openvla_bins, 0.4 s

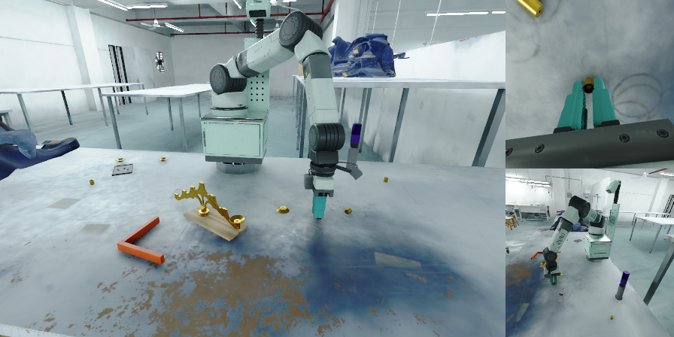R 191 126 713, 0 93 37, -7 37 -93, 14. Camera 401, 0 -93 -36

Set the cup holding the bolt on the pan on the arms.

128 116 123 128 128 128 30
